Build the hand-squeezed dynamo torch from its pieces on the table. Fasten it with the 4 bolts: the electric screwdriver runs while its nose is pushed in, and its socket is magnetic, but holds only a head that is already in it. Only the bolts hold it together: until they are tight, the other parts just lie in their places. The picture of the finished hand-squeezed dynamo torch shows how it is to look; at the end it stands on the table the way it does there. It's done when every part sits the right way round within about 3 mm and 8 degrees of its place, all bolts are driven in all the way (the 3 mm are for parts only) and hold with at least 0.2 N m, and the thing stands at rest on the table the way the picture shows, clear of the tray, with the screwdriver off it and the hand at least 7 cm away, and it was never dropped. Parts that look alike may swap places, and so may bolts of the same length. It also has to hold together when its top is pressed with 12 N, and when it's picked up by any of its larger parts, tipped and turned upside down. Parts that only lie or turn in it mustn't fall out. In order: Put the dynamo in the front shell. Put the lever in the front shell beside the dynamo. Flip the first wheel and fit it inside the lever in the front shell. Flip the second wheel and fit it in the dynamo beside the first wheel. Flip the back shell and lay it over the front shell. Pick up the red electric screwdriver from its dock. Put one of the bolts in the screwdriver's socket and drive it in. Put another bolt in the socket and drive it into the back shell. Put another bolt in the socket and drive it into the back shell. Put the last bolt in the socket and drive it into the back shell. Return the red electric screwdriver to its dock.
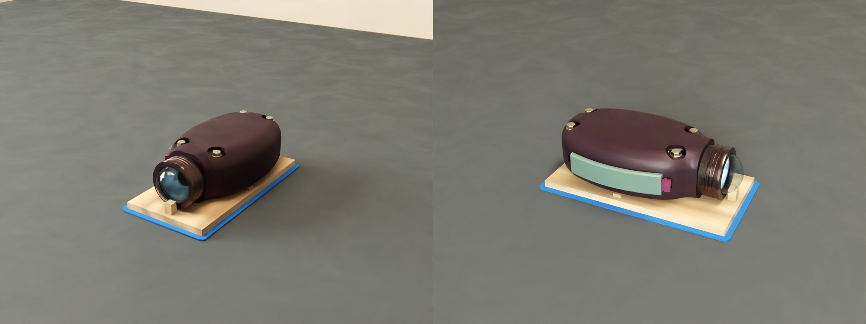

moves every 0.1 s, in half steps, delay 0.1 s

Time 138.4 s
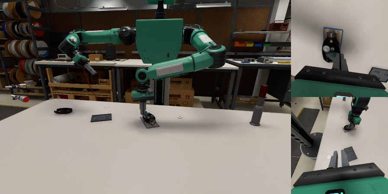C519 R425545480570571487502481402012e366491577 L497594442501600499403501476003e587517448

L502500502
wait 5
L500500502
L498500502
L498498500
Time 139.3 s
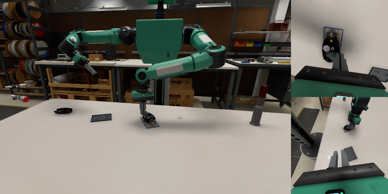C519 R425545480570571487502481402012e366491577 L497594443501600500403501476003e587517448

hold
L500500498
hold
L504500500
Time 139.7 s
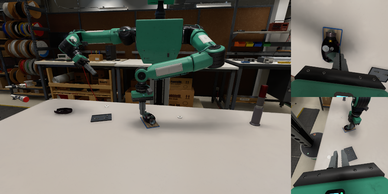C519 R425545480570571487502481402012e366491577 L496594442501600500403501476003e586517448

hold
L506498500
hold
L504498502
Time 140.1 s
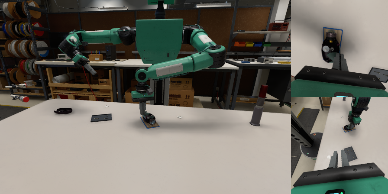C519 R425545480570571487502481402012e366491577 L496594442501600500403501476003e587517448

L504500502
L504500504
L504502504
L502502504
hold
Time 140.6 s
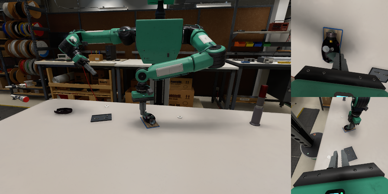C519 R425545480570571487502481402012e366491577 L497595442500600499403500476003e587518448

L500498504
L500498504500500500500
L500500502
L502500502
hold
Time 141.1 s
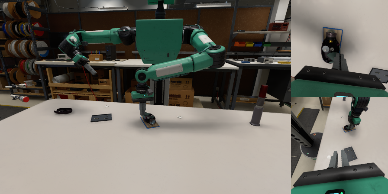C519 R425545480570571487502481402012e366491577 L496595442501600499403501476003e587518448

hold
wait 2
Le496490498
hold
L502498502
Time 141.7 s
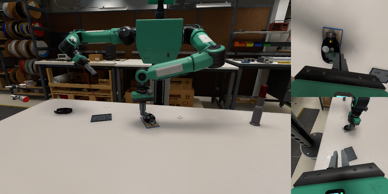C519 R425545480570571487502481402012e366491577 L496595442501600499403501476003e586517448

L502500502
L502500502
L502500502
L502500502
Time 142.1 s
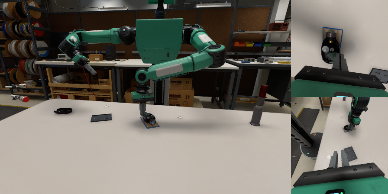C519 R425545480570571487502481402012e366491577 L496595442501600499403501476003e586517448

L502502502
hold
L502500500
L502500500
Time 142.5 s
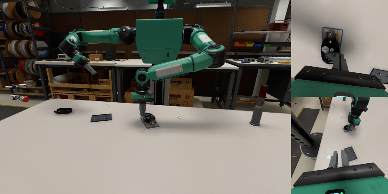C519 R425545480570571487502481402012e366491577 L496596442501600499403501476003e586517448

L502502502
hold
L502500502
L502500502
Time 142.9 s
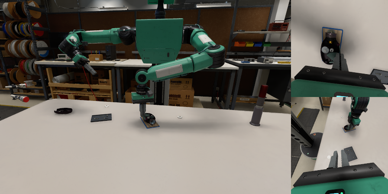C519 R425545480570571487502481402012e366491577 L497597442501600499403501476003e586517448

L502502502
hold
L502500502
L502500502
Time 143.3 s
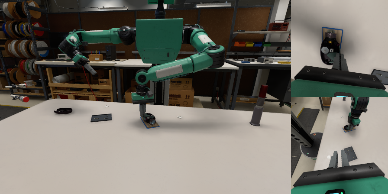C519 R425545480570571487502481402012e366491577 L497597442501600499403501476003e586518448

L502502502
L502502502
hold
L502500502
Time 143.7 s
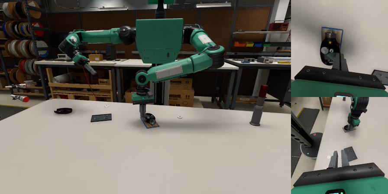C519 R425545480570571487502481402012e366491577 L496598442501600499403501476003e586518448

hold
hold
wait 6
L502498500500500500515
L502498500500500500509
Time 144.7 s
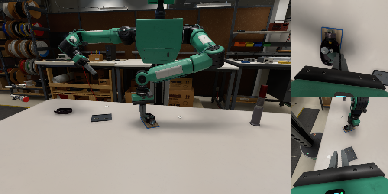C519 R425545480570571487502481402012e366491577 L496598442501600499403501476003e586518448

L502498502
hold
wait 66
L502486502
L502472502500500500505
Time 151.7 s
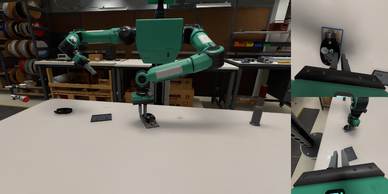C519 R425545480570571487502481402012e366491577 L497598442501600499403501476012e586518448

L508454501
L516442501500500500497
L540442501
L564450504
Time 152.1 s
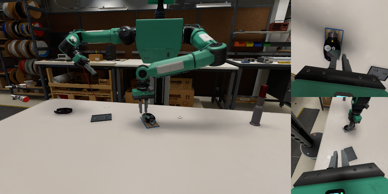C519 R425545480570571487502481402012e366491577 L498590442501600499403501476014e588514447

L585470507
L593488506
L597500506
L600504504502500500500
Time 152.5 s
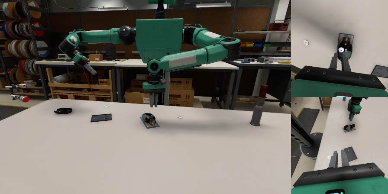C519 R425545480570571487502481402012e366491577 L514583443501600499403500476014e605509447

L602508504
L598510504
L594514504
L587516507
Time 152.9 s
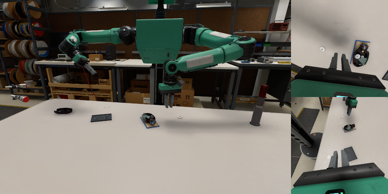C519 R425545480570571487502481402012e366491577 L532584444501600500403500476014e625508452

L577524507e562496530
L561534506
L541538507
L521536511
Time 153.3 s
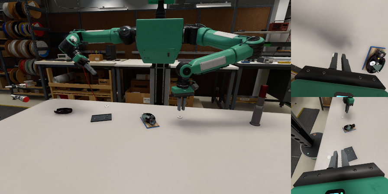C519 R425545481570571487502480402012e366491577 L551590445501600500403501476014e638507459

L508528507500500502500
L500520504
L500510502
L500504502
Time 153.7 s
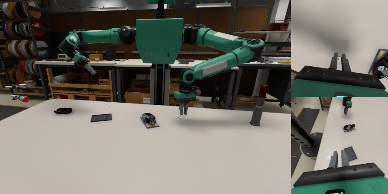C519 R425545480570571487502481402012e366491577 L553597446500600500403500476014e640510461

hold
hold
hold
hold
hold
hold
L502498502
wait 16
L500500504
L501500508
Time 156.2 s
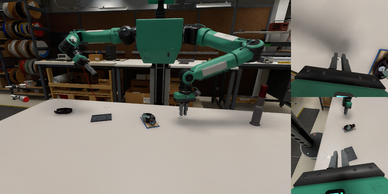C519 R425545480570571487502481402012e366491577 L553597446500600500403500476014e640511461

L499500512
L499502514
L499502514
L501502512
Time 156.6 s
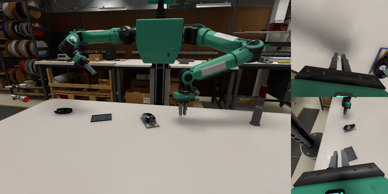C519 R425545480570571487502481402012e366491577 L552598448500600500403500476014e639511461

L501504510
L499504510
L497504512
L499502512
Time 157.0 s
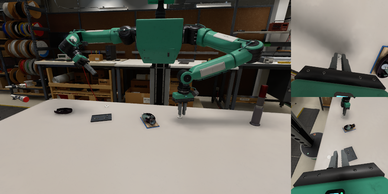C519 R425545480570571487502481402012e366491577 L552598450500600500403500476014e639512461

L501502512
L501502510
L501504510
L501506510
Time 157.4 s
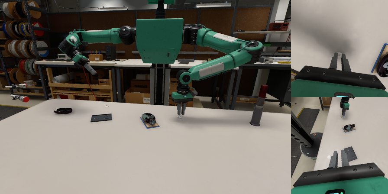C519 R425545480570571487502481402012e366491577 L551599452500600500403500476014e639513461

L501508508
L498510506
L500510506
L502510504
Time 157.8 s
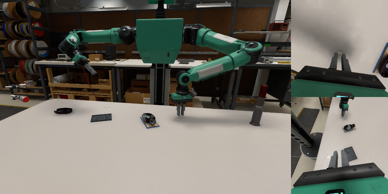C519 R425545480570571487502481402012e366491577 L551601454500600500403500476014e638514461

L502508502
L502506502
L502504502
L502502502
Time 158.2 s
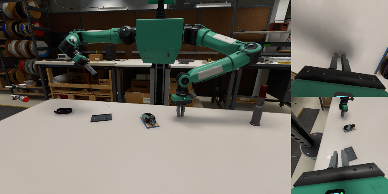C519 R425545480570571487502481402012e366491577 L551603454500600500403500476014e638515461

L500502502
L500502500
hold
L502498502
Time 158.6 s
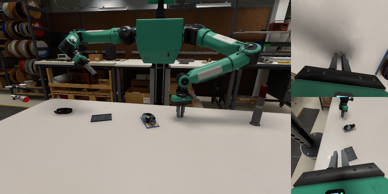C519 R425545480570571487502481402012e366491577 L551604454500600500403500476014e638516461

L502498502
hold
hold
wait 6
L502498502500500500486
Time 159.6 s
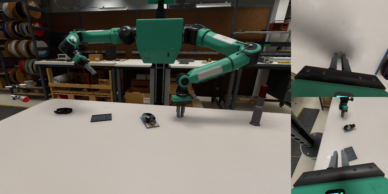C519 R425545480570571487502481402012e366491577 L551604454500600500403500476014e638516461

hold
hold
hold
hold
hold
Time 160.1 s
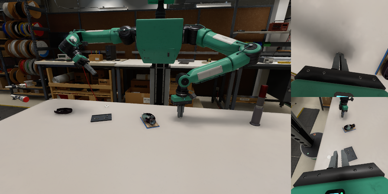C519 R425545480570571487502481402012e366491577 L551604454500600500403500476004e638516461

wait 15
R502498502500500500523 L500498500
R508496501 L500484500500496500500
R514494499 L500468502500492502500
R518490499 L500456502501476508500
R520488501498498500500 L500454504505458514500
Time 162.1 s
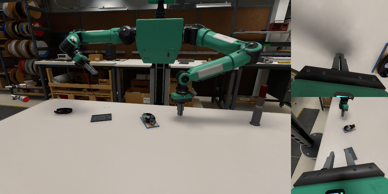C519 R426545480570571487502481402035e366491577 L551599454499600500404499471004e639514461

R526488498496498498500 L498456504509442517500
R530488496494496496500 L494460502511434519500
R534486496492494493500 L490462503513432519500
R540482497489492491500 L490462503515432519500
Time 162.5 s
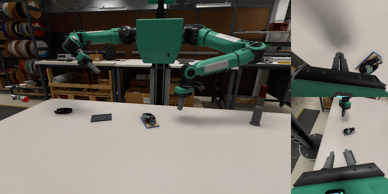C519 R431543479571569487503478402035e366493576 L550591454487599503422492438004e646513466

R546478497485490489500 L490460503519432519500e529496522
R548474497483488487500 L488456505521434519500
R550476495483488487500 L488458505523434519500
R548478493483488487500 L486462507527434518500
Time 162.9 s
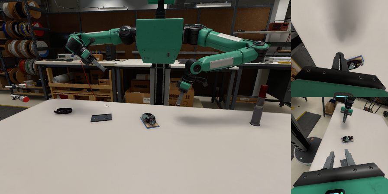C519 R441538478578561486509467406035e366496574 L547582455470595506468496405004e652513471

R548478493481490487500 L484462507531436518500
R548480493481490487500 L482462505533436518500
R548480493481490487500 L482462507535438516500e515498515
R546478493481490487500 L482460507537438516500
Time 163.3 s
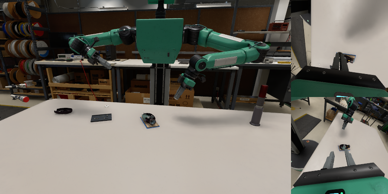C519 R451534476584552485513454412035e367501570 L543574456454588509515518403004e657514475

R546478495481492487500 L482460507539440516500
R546478497481492487500 L481462509541444515500
R546478495479492487500 L480462507545444515500
R546478493479492487500 L478462507547446515500
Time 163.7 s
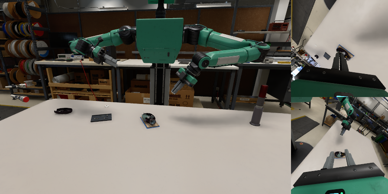C519 R460530475590541484513441421035e368507567 L539566457440580511549547427004e660514479

R546478493479494487500 L478462507549448515500
R548476491479494487500 L476462508551450513500e504498504
R548478493479494487500 L478462507553452513500
R548480493479494487500 L479464509555454513500
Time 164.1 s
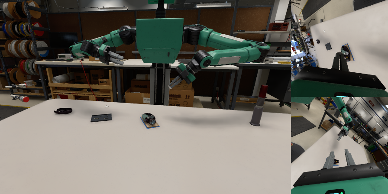C519 R470525473594530483511428431035e370516562 L534558458428568513563572472004e662514480

R548482495479496487500 L481464511557456512500
R548480495479496487500 L481462511559458512500
R548480495479496487500 L480460507561460512500
R548478495479498487500e520542467 L478462507563464512500
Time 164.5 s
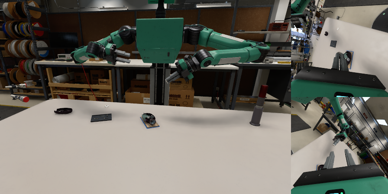C519 R480521471597519483506418444035e374525556 L530550460418555515557578525004e663515482

R546480495481498489500 L480462507563466512500e500502498
R542482495481498489500 L481460509565468512500
R540484493481498489500 L483458509567470512500
R538488496483500491500 L481460509567474510500
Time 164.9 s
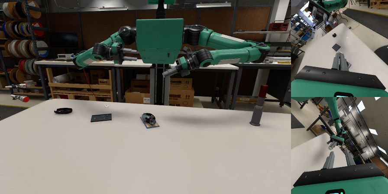C519 R488518469598509482500411455035e378534550 L526543461411542516542563566004e663515482

R536492496486500493500 L481460509567478510500
R536496496490500493500 L479460509569480512500
R534496496494500494500 L479462509569482512500
R530494496494500498500 L480460507571484510500
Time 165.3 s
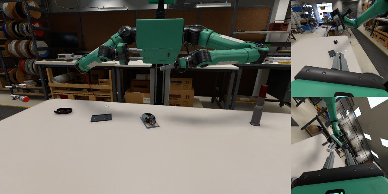C519 R497517468598501482494407464035e384541545 L521534463405525517522517596004e662516482

R526496498 L482460505569488510500
R524498500 L482462505567490510500
R518498501 L482464505559494508500
R514498499 L482464507553496507500
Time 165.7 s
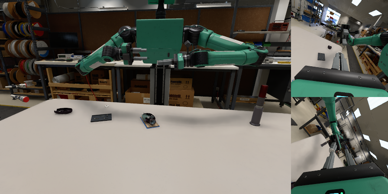C519 R503516467598500482494406466035e387544540 L517526463402509517514470594004e660519481

R514498499 L480464507540498505500
R514500501 L479464509526500504500
R510500503 L480466507514500503500
R506498504 L486474507
